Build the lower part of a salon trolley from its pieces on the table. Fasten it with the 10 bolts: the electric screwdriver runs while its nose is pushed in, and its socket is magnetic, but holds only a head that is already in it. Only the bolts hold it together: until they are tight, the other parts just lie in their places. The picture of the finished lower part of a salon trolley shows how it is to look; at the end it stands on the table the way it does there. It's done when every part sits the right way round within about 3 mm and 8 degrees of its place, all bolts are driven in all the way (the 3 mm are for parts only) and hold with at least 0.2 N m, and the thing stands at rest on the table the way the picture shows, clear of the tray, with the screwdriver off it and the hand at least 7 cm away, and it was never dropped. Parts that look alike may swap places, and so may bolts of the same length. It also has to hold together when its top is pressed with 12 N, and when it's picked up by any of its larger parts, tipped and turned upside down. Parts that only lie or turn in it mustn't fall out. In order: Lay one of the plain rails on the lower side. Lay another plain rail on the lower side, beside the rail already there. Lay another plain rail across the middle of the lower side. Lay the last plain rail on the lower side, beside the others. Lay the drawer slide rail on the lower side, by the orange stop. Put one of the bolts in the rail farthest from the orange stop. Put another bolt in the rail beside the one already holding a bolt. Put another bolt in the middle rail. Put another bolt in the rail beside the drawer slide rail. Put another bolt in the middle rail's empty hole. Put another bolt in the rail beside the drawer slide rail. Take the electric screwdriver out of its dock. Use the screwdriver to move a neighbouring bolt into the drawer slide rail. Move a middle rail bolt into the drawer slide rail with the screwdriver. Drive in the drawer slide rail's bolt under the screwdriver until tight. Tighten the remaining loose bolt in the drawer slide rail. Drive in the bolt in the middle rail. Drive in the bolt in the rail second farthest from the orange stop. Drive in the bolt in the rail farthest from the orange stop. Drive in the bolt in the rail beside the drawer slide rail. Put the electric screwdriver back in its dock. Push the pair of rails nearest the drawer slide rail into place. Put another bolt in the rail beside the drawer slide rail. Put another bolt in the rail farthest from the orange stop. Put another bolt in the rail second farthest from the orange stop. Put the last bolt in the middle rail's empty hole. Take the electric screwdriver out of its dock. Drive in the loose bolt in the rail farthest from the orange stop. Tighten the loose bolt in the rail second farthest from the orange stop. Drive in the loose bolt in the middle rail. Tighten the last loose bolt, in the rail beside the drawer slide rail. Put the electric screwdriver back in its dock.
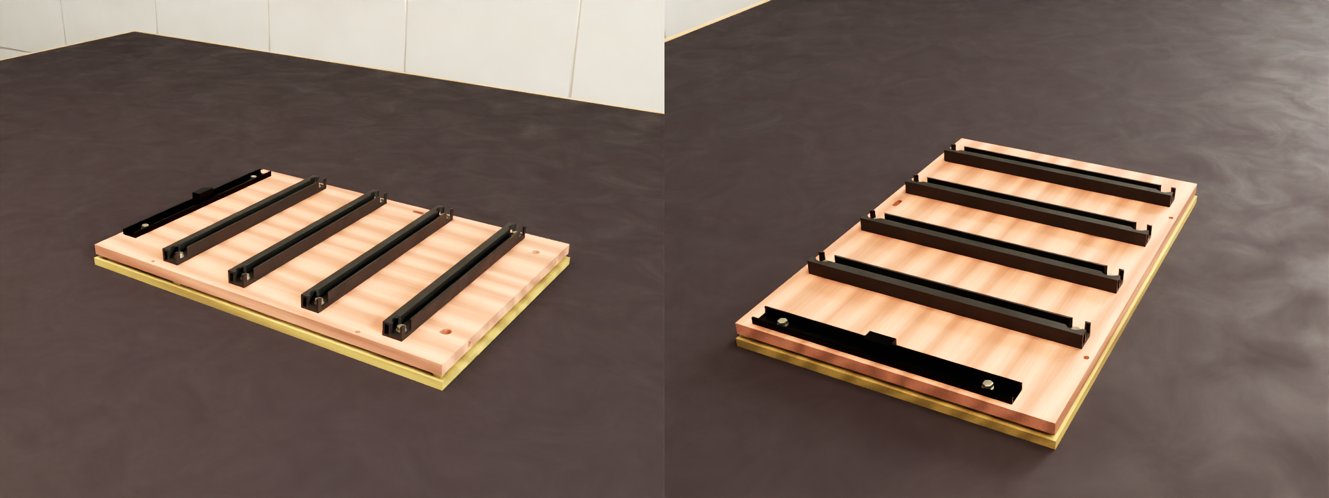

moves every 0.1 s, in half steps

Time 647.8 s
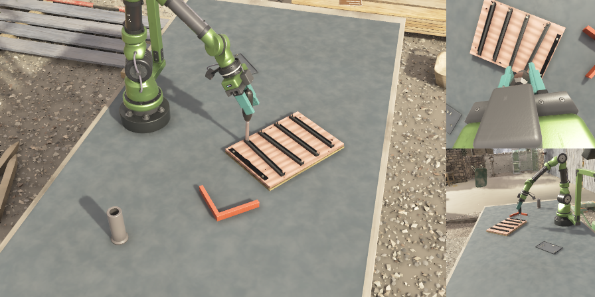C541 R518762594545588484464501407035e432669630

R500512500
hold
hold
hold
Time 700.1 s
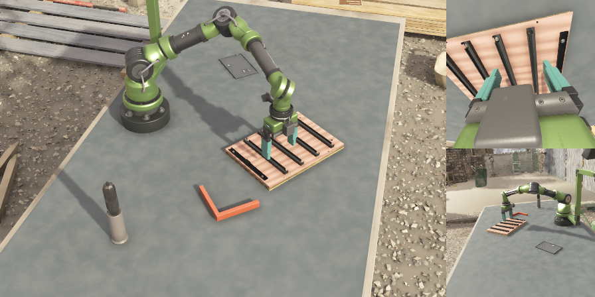C541 R536789578501600500421500439086e498714644

R456502555501500502460
R456502555501500502460e478482557
R458502555501500502460
R462506552500500500461
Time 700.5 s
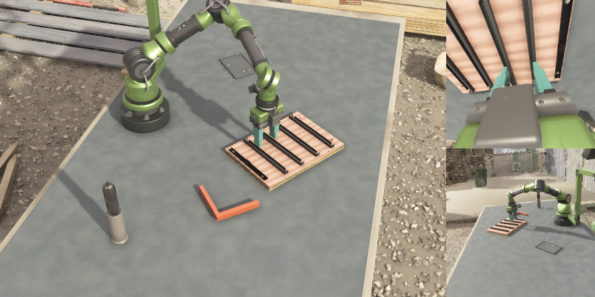C541 R527789589500600500421500439049e492710656

R467510544
R477512528
R490510514
R496506508
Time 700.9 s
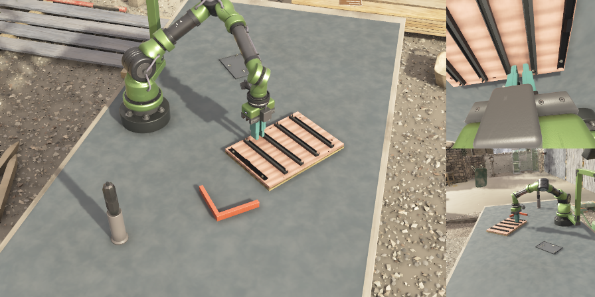C541 R522791596501600500421501439012e489708662

R499502503
hold
hold
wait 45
R502504499
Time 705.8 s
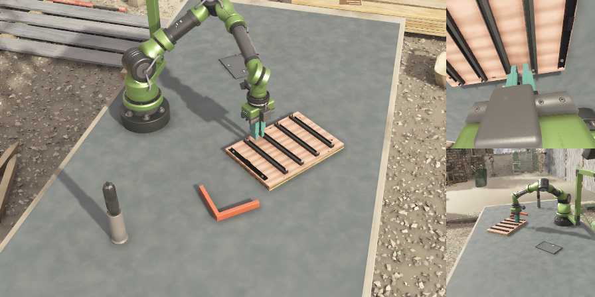C541 R522792596500600500421500439012e489708662

R503510497
R503516497
R501520497
R502518499e508516500
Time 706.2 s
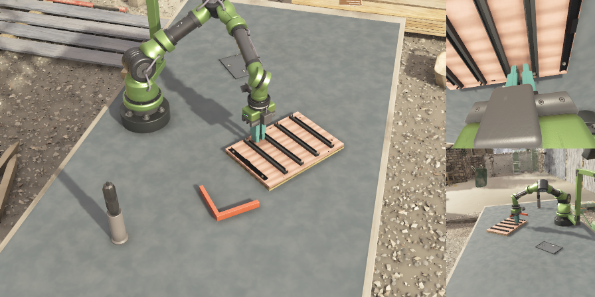C541 R522795596500600500421500439012e490710661

R500512500
hold
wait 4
R500500500500500500508
hold
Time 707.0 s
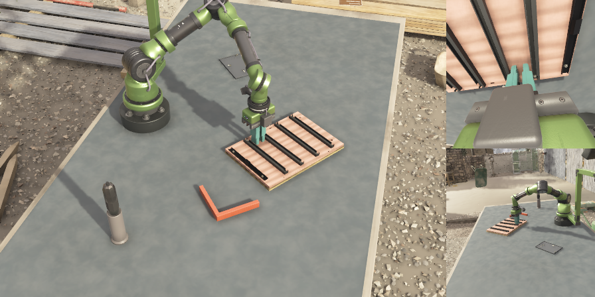C541 R522796596500600500421500439012e491711662

hold
hold
R500500500500500500506
hold
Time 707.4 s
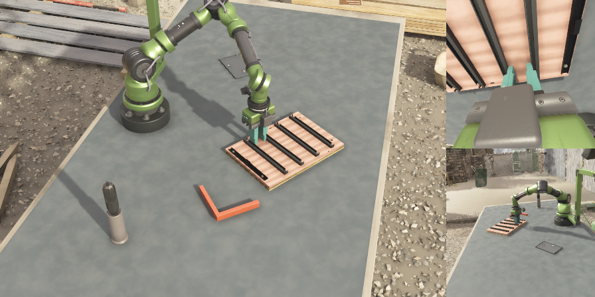C541 R522796596500600500421500439026e491711662

R502500499500500500506
R503500501
hold
hold
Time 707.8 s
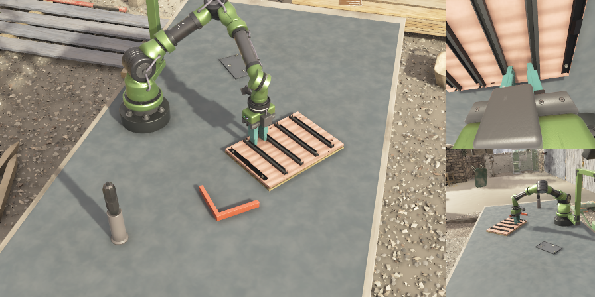C541 R522796596501600500421501439028e491711662

hold
hold
hold
hold
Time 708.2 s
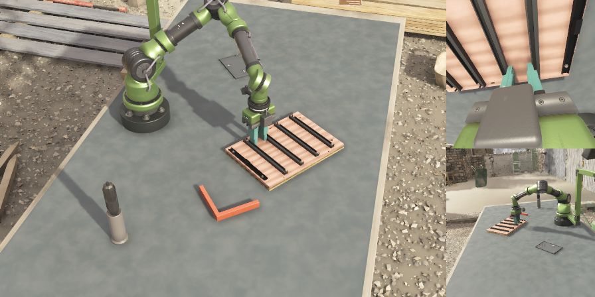C541 R522796596501600500421501439028e491711662

hold
hold
hold
hold
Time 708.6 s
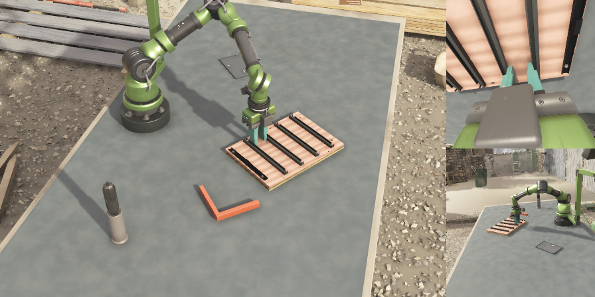C541 R522796596501600500421501439028e491711662

hold
hold
hold
hold
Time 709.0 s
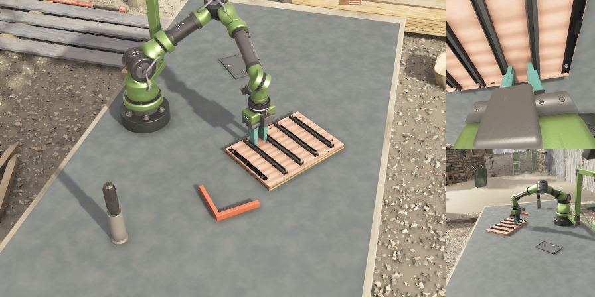C541 R522796596501600500421501439028e491711662

hold
hold
hold
hold
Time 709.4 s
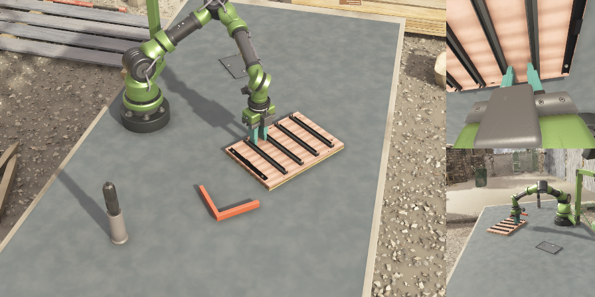C541 R522796596500600500421500439028e491711662

hold
hold
hold
hold
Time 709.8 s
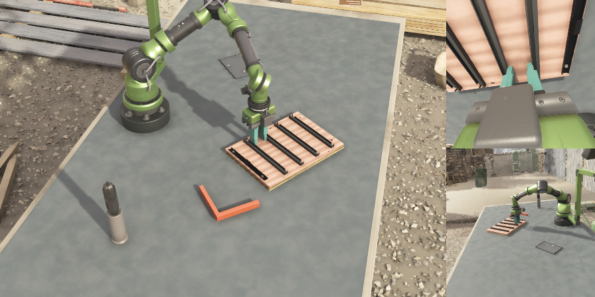C541 R522796596500600500421500439028e491711662

hold
hold
hold
hold
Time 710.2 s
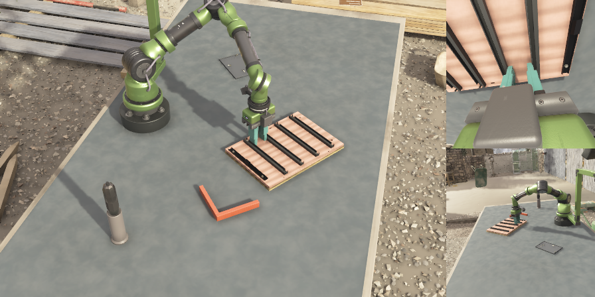C541 R522796596500600500421500439028e491711662

hold
hold
hold
hold
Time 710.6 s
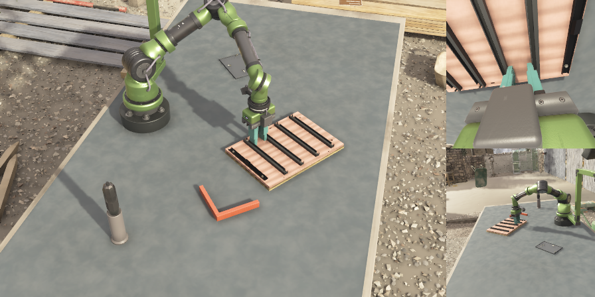C541 R522796596500600500421500439028e491711662

hold
hold
hold
hold
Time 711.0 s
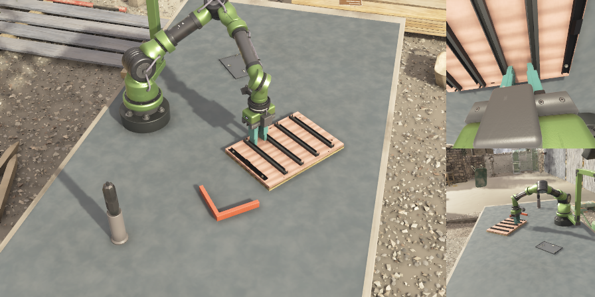C541 R522796596500600500421500439028e491711662

hold
hold
hold
hold
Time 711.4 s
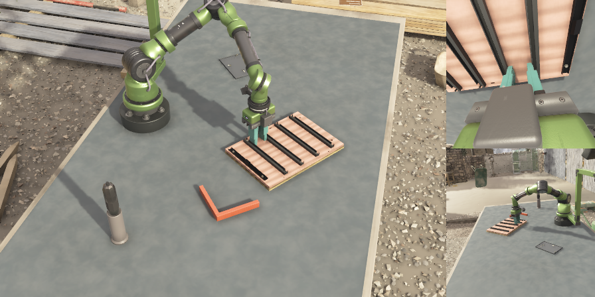C541 R522796596500600500421500439028e491711662

hold
hold
hold
hold
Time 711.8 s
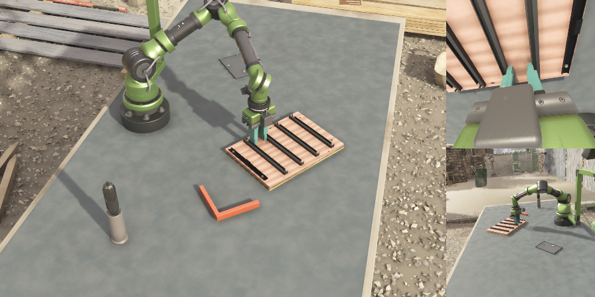C541 R522796596500600500421500439028e491711662

hold
hold
hold
hold
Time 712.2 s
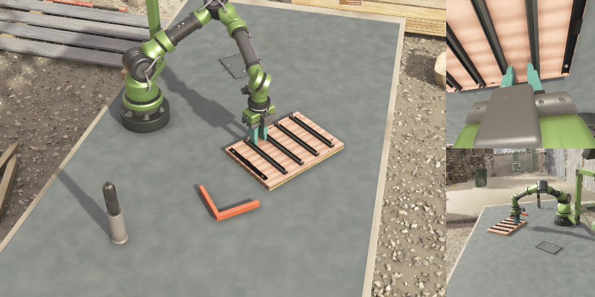C541 R522796596500600500421500439028e491711662

hold
hold
hold
hold
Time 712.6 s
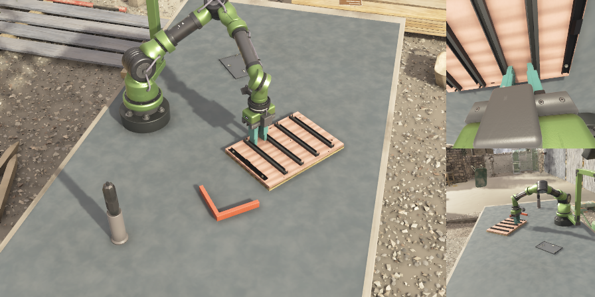C541 R522796596500600500421500439028e491711662

hold
hold
hold
hold
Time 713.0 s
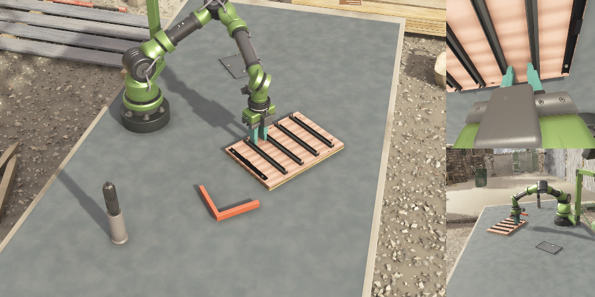C541 R522796596500600500421500439028e491711662

R503500501500500500506
hold
hold
hold
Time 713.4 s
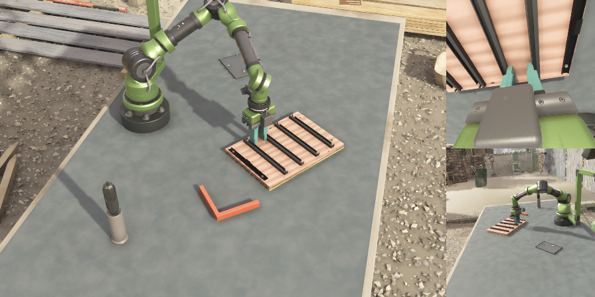C541 R522796596500600500421500439028e491711662

hold
R500502500
hold
hold
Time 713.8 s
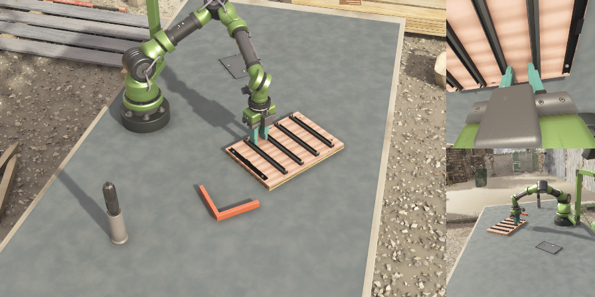C541 R523796596501600500421501439031e491711662

hold
hold
hold
hold
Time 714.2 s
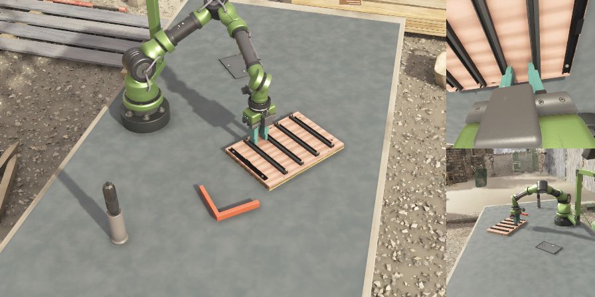C541 R523796596501600500421501439031e491711662

hold
hold
hold
hold
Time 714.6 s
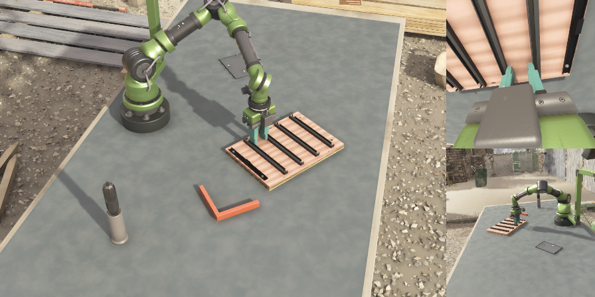C541 R523796596501600500421501439031e491711662

hold
hold
hold
hold
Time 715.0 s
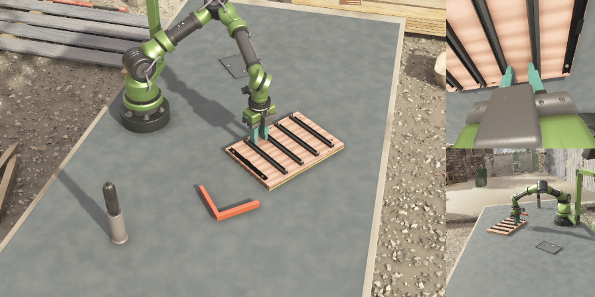C541 R523796596501600500421501439031e491711662

hold
hold
hold
hold
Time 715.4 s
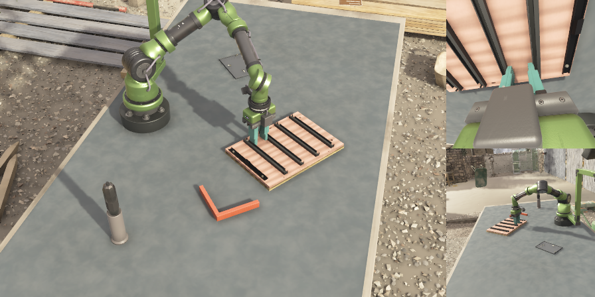C541 R523796596501600500421501439031e491711662

hold
hold
hold
hold
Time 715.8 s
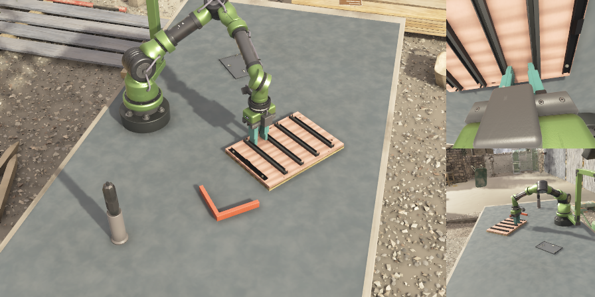C541 R523796596501600500421501439031e491711662

hold
hold
hold
hold
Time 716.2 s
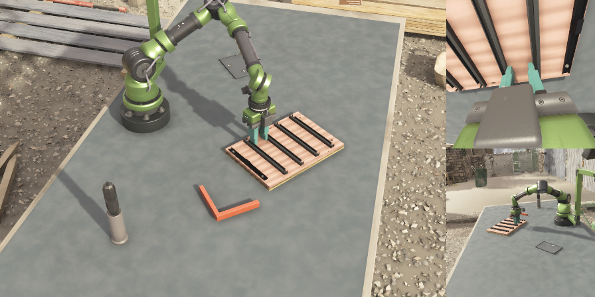C541 R523796596501600500421501439031e491711662

hold
hold
hold
hold
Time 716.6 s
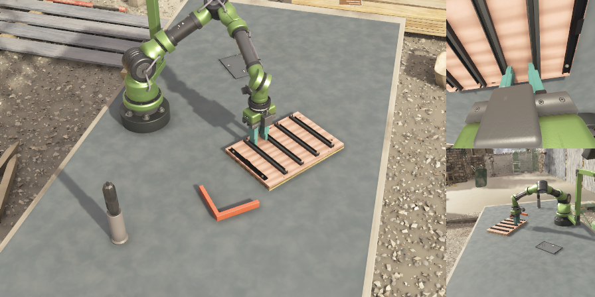C541 R523796596501600500421501439031e491711662

hold
hold
hold
hold
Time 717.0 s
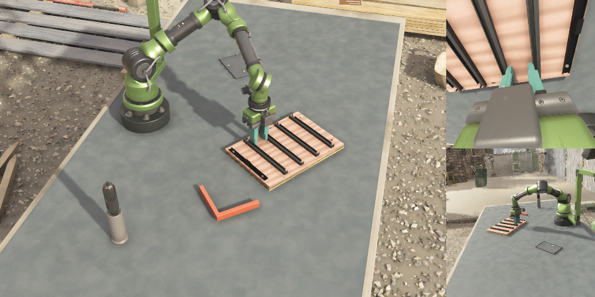C541 R523796596501600500421501439031e491711662

hold
hold
hold
hold
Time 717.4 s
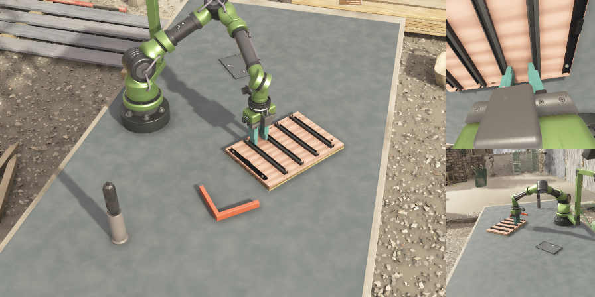C541 R523796596501600500421501439031e491711662

hold
hold
hold
hold
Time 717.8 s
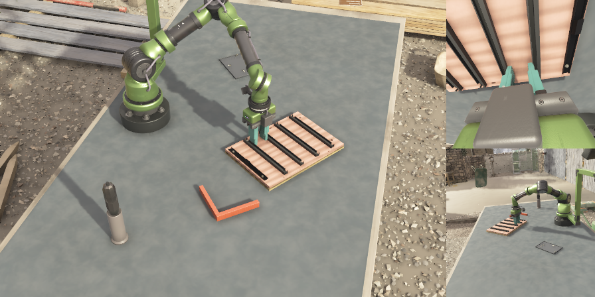C541 R523796596501600500421501439031e491711662

hold
hold
hold
hold
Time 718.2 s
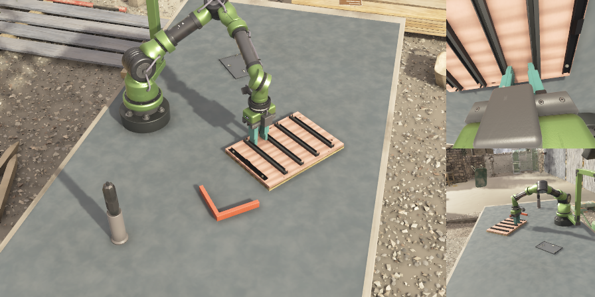C541 R523796596501600500421501439031e491711662

hold
hold
hold
hold
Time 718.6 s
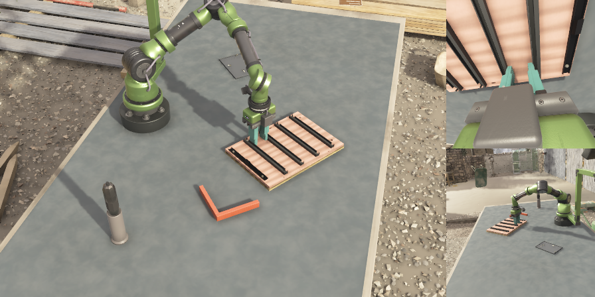C541 R523796596501600500421501439031e491711662

hold
hold
hold
hold
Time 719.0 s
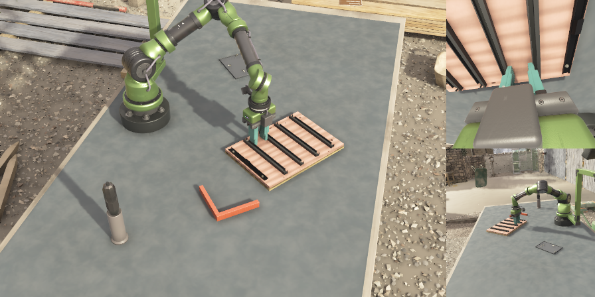C541 R523796596501600500421501439031e491711662

hold
R500502500501500502489
hold
hold
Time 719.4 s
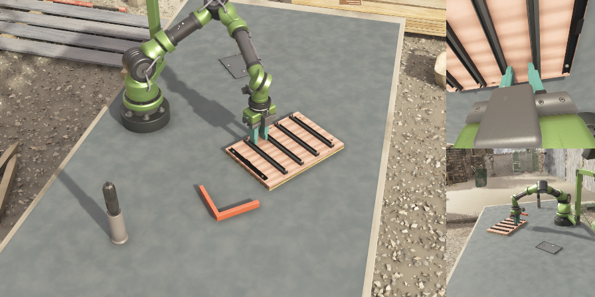C541 R523796596500600501421500439031e491711662

R500502500500500500500
hold
hold
R500498500
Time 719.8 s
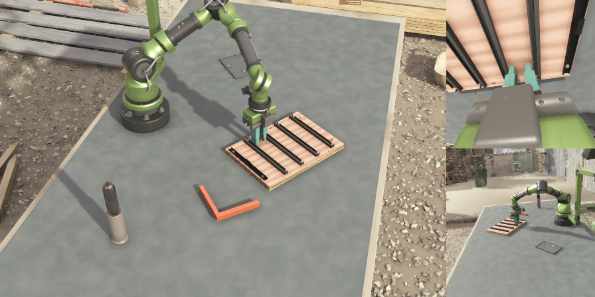C541 R523796596500600501421501439020e491711662

R500492500
R500482500
R498468501500498500500
R495458510500488500490
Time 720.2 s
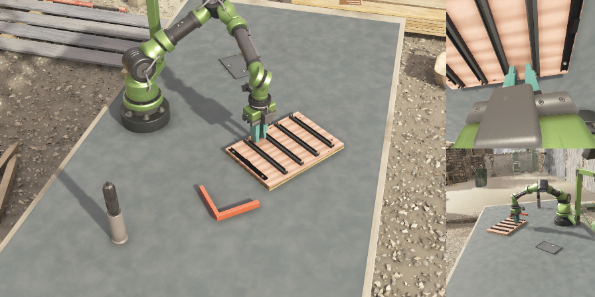C541 R523793596500600501421500439020e490709662

R489454531500472500500
R480460556500456500500e446454535
R473468582500438500500
R471476590501430502500e410424520
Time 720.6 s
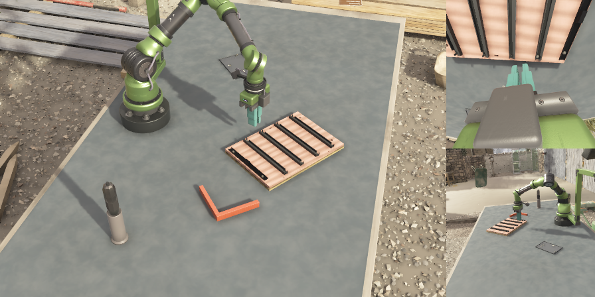C541 R519784607501600501444501417010e478699668

R475480581501436502500e403402469
R479482569501444502500e405400429
R482480570500444500500e411416416
R479478582500434500500
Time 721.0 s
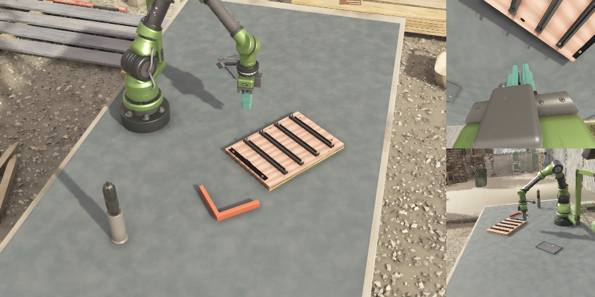C541 R513780623500600500485500401010e458679657

R476480591500424500500e428454430
R475488589500420500500e450470440
R479494582500420500500e469484455
R479500580501420502500e485492471
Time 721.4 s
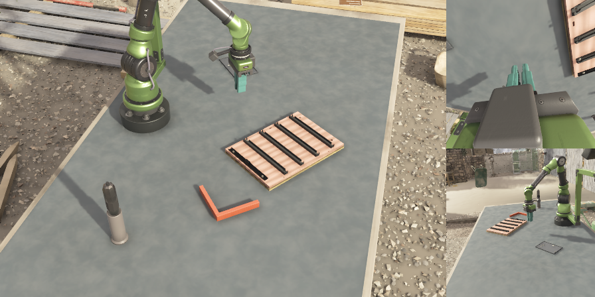C541 R508777642500600500541500409010e447672644

R481502579501422502500
R481500579500420500500
R479500580502420499500
R479502580503420501500e503500501
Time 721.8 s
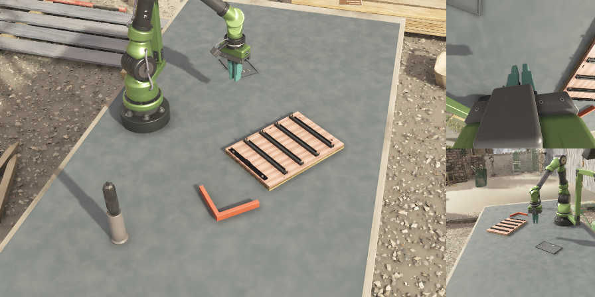C541 R504777658500600500585500447010e445672643

R481504581501420502500
R484506584500422500500
R485512593500422500500
R487520600500424500500e532514530
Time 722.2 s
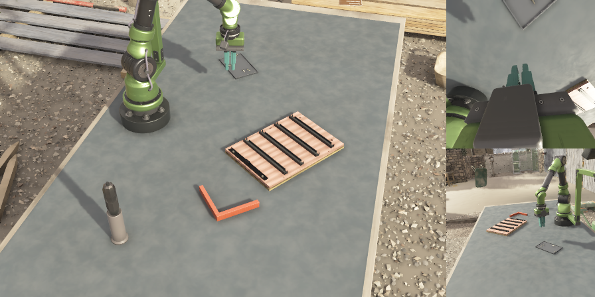C541 R500778674500600500600500496010e447673647

R489526606500424500500
R488526604502424499500
R485526601503424501500e543526537
R488528598500428500500
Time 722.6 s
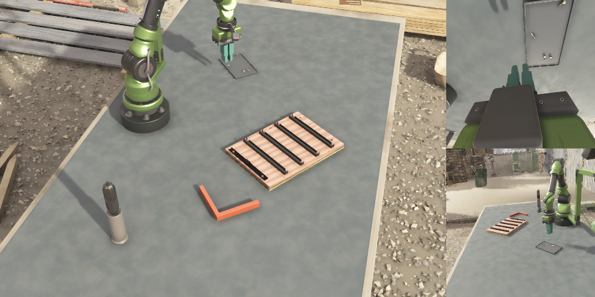C541 R497784698499600499582501557010e456678655

R492532588500436500500e545534538
R493538567502452499500
R496538541502470499500
R498530520502486499500
